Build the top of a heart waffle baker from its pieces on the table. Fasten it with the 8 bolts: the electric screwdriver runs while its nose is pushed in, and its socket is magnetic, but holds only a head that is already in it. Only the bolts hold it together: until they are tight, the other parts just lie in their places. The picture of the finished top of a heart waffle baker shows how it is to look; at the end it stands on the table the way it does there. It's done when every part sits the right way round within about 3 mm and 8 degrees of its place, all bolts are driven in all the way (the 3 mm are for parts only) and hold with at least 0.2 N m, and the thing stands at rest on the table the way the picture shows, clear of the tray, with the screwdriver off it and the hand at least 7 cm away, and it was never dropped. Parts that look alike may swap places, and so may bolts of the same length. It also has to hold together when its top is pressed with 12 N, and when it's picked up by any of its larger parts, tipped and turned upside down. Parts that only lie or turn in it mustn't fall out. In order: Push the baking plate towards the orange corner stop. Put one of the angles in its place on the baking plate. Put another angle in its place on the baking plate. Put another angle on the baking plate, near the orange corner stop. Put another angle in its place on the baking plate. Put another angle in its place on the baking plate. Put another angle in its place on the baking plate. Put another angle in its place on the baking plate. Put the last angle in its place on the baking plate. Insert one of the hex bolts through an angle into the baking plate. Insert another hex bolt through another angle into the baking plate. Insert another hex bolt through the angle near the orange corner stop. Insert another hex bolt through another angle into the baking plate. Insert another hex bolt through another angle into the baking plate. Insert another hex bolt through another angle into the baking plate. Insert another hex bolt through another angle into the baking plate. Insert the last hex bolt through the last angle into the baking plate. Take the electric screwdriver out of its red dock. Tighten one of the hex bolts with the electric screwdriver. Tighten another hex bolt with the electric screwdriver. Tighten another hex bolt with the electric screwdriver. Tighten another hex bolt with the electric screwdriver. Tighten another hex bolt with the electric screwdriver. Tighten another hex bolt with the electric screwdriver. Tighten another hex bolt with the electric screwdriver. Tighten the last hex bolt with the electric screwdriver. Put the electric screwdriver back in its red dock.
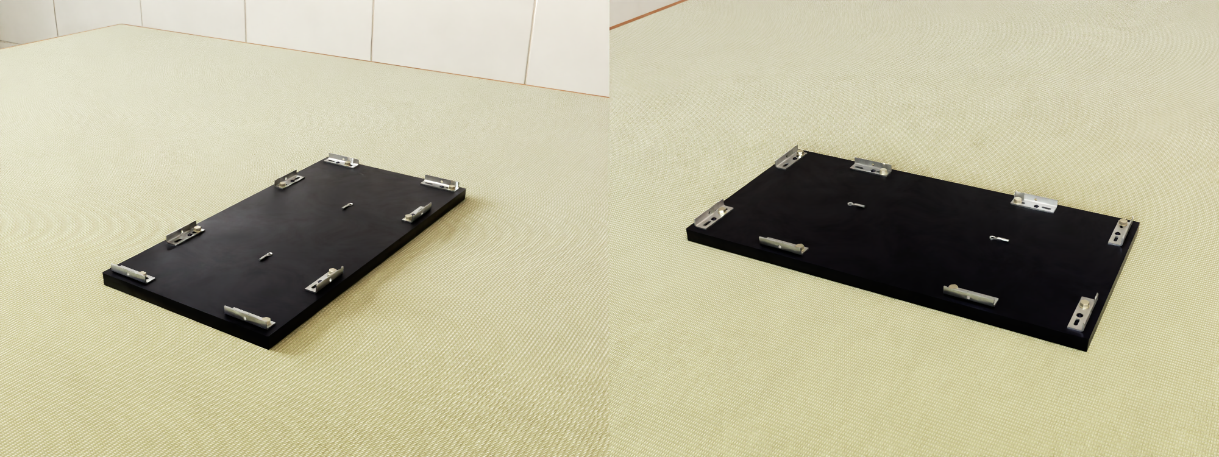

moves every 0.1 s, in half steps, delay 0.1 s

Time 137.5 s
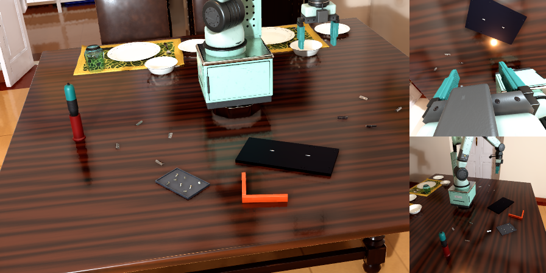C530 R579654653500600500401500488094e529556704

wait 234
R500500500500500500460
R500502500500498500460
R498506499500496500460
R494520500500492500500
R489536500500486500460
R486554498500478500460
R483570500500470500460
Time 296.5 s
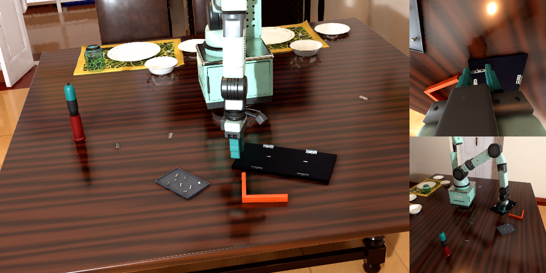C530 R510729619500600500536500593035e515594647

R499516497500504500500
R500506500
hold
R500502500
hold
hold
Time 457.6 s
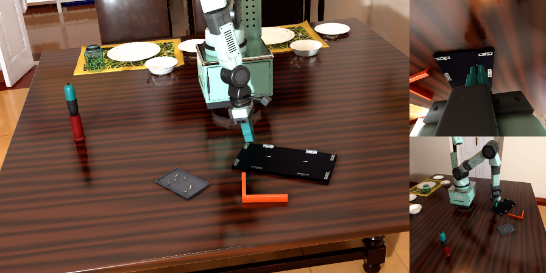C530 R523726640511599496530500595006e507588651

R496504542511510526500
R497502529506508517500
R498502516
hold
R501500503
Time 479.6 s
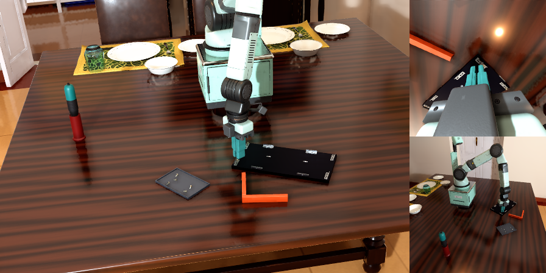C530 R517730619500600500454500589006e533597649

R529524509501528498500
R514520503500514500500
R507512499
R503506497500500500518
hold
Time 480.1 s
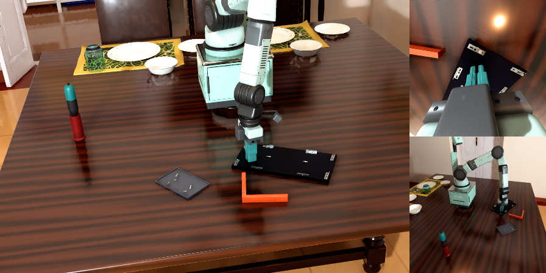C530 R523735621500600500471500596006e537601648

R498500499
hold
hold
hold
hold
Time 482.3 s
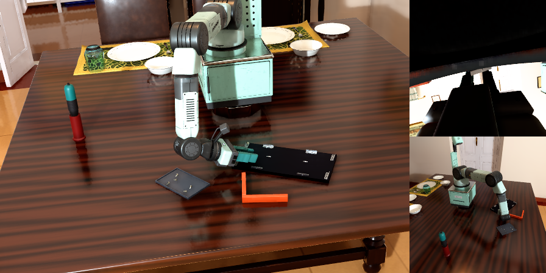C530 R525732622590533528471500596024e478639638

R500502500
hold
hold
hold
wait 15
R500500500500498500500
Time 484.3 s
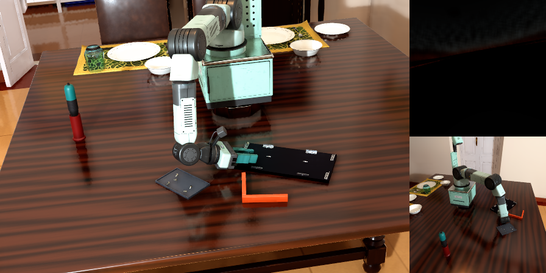C530 R525732622592530527472500596024e478640638

R500500500500496500500
R502500501500494500500
R502500501500492500500
R502502501
hold
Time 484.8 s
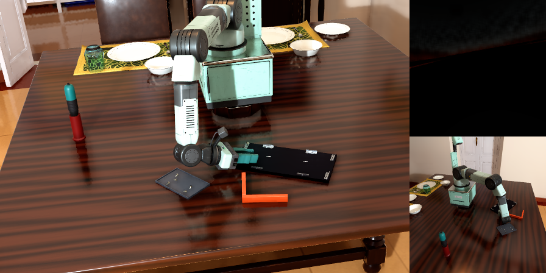C530 R526732622590530532467500594024e479641638

R500500500
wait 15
R500500500500500500476
hold
hold
hold
hold
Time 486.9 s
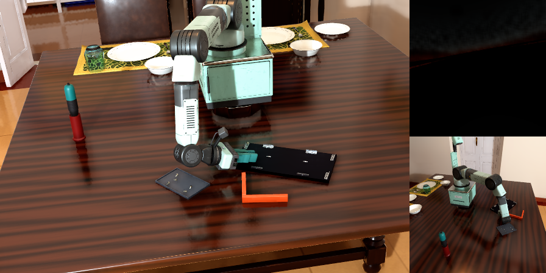C530 R526732622590530532467500594007e479641638

hold
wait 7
R500494500
R500484500
R500472500498500510500
R501464503494498519500e526424500
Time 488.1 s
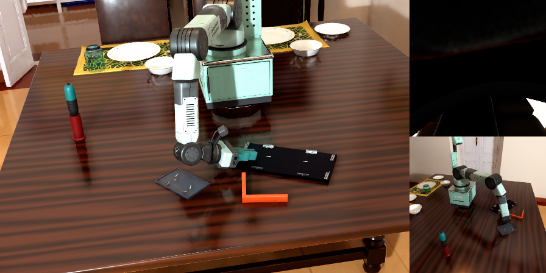C530 R526729622589532531467500594006e480637638

R504472501487498538500
R506486500479496556500
R509498495472488570500
R510504487466474579500
R507504477460458579500
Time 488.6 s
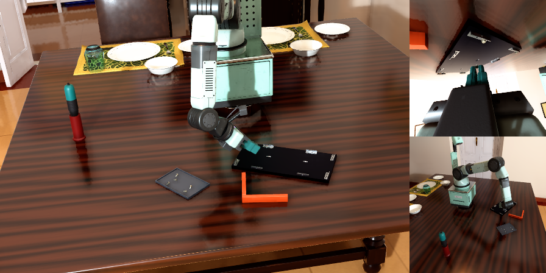C530 R527726621558577526458501591006e502607640

R507504466452442576500
R506504459450432566500
R506502457449426553500
R504500463461436534500
R501502470475450518500
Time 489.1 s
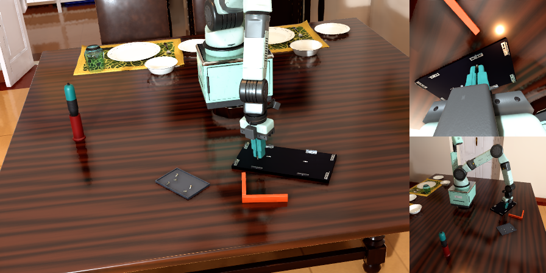C530 R529726611501600501415501552006e534596650

R499504480488466508500
R500502489497482503500
R500500496500494500500
hold
R500502500
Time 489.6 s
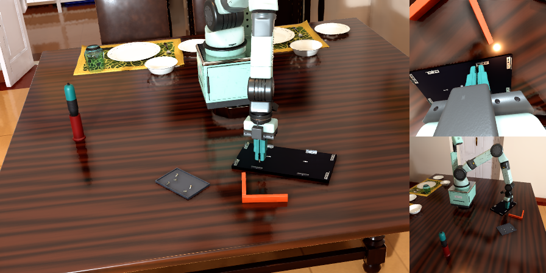C530 R529727608498600495407500538006e535596650

hold
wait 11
R501500503
R502502505
R504508510
R506514513
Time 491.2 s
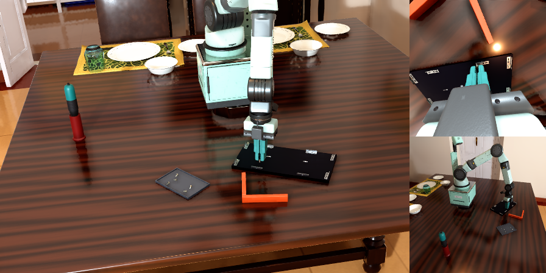C530 R529727609498600495407500538006e535597650

R504520512
R501524507
R501524503
R500518500
R500512500
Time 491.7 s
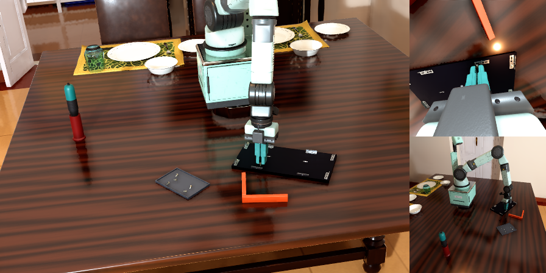C530 R530733611498600496407500538006e535600647

R501506498
R501504498
R500504500
hold
hold
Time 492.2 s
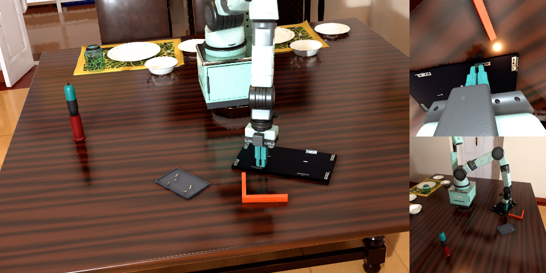C530 R530734611498600495407500538006e535601647

hold
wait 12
R500502500
R500504500
R500504500
R501504498
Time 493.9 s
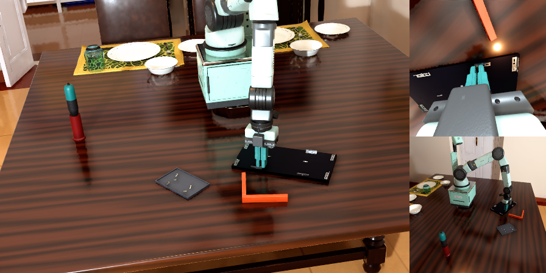C530 R530735611498600495407500538006e535602647

R503504499
hold
R503504503
hold
R500504504
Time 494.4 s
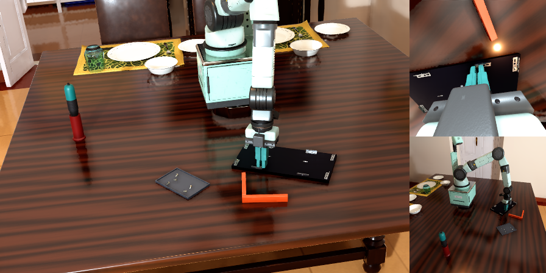C530 R530735611498600495407500538006e535602647

hold
R499504504
R497502503
hold
R497502501
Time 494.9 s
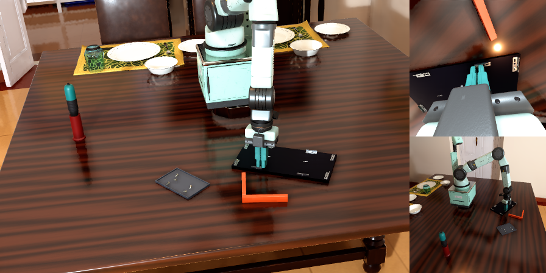C530 R530735611498600495407500537006e534602646

R498502499
hold
R499502497
R501502498
hold
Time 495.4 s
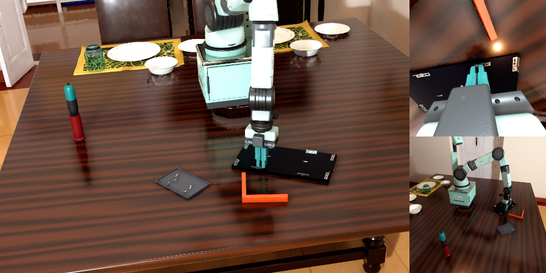C530 R530735611498600496407500538006e535602646

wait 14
R500502500
R500502500500500500515
R500502500500500500505
hold
hold
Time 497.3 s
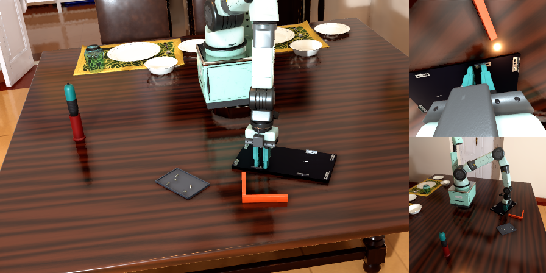C530 R530736611498600496407500538013e535602646

hold
hold
R500500500500500500509
R502498501
hold
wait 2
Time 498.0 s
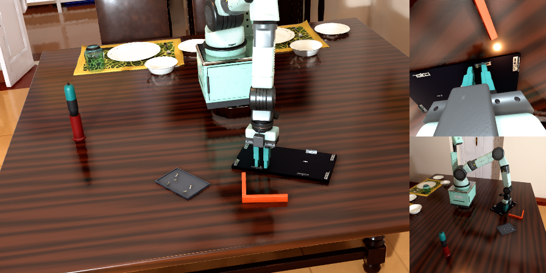C530 R530735611498600496407500538021e535602647

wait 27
R500498500
R498490499
R494478498500496500492
R487462495500490500500
R474456490501482498500
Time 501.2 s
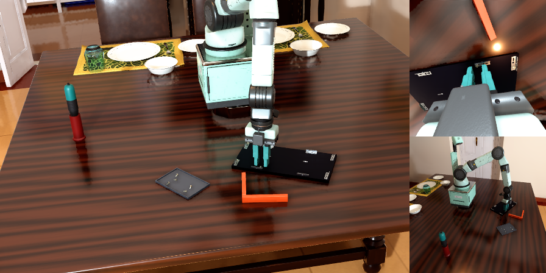C530 R529732611498600495407500536013e534598648

R455466478501468498500
R437484468502456501500
R421494460502444501500
R408498454503436499500
R400500453503432499500
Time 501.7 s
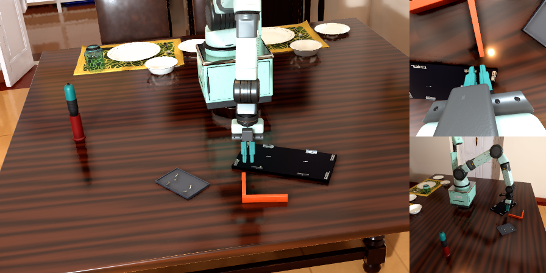C530 R514726603500600496400500498013e516597645

R401500456502432501500
R404500455502434501500e422528490
R406502455502434501500
R406504455501434503500
R411510460501438503500
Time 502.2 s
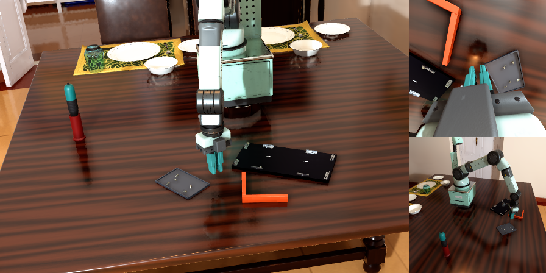C530 R488726591501600499420500440013e493605642

R429520467500450500500
R444530473500460500500
R466532482499474502500
R482530491499488502500
R493520495
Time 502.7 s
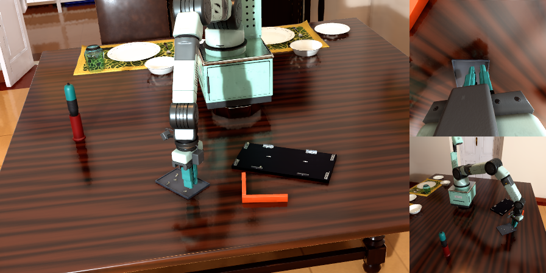C530 R473732584500600500447500415013e483617640

R497510497
R501502498500500500500
R500500500
hold
hold
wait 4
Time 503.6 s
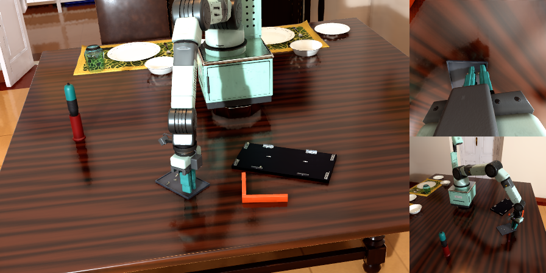C530 R472734583500600500448500415013e483618640

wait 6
R497500501
R497502503
R496506505
R496510505
R497512503
R498510499
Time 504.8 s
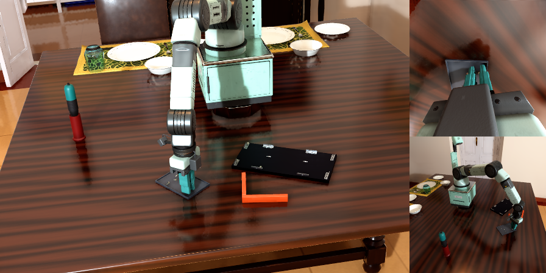C530 R471736584500600500448500415013e482619640

R500508500
R500506500
hold
R501504503500502500488
hold
hold
